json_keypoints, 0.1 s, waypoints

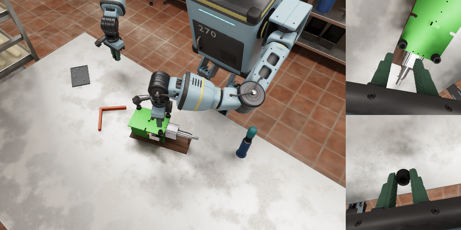R 310 -474 86, 0 0 -100, 0 -100 0, 22. L 545 36 208, 0 0 -100, -87 -50 0, 36. Base. Camera 996 430 1074, -47 -35 -81, -62 79 2
{"right": {"points": [309.7, -473.9, 206.2, 309.9, -453.0, 86.1, 309.8, -495.1, 86.2]}, "left": {"points": [544.9, 36.7, 328.1, 520.6, 22.3, 208.2, 569.0, 50.2, 208.0]}, "base": [0.0, 0.0, 0.000]}

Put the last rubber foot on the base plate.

{"right": {"points": [309.6, -473.9, 206.1, 309.9, -464.0, 86.1, 309.8, -484.0, 86.1]}, "left": {"points": [545.1, 37.0, 327.8, 520.6, 22.6, 208.0, 569.0, 50.5, 207.7]}, "base": [13.5, -19.7, 0.000]}
